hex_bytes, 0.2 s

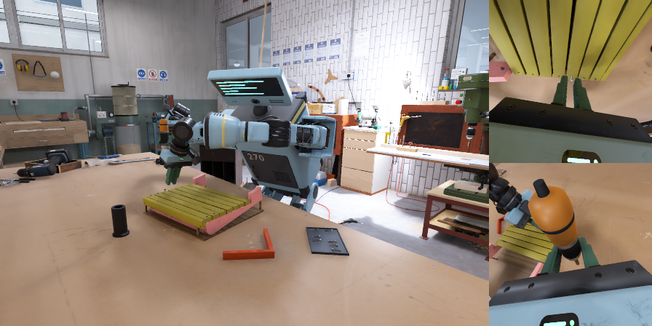R -335 168 1157, -17 56 -81, -98 0 21, 35. L -269 283 976, -33 92 20, -70 -10 -71, 13. Base. Camera 1153, 0 22 98, 100 0 0

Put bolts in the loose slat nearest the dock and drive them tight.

800800800800800800FFF93879171176D85999AE3F800800800
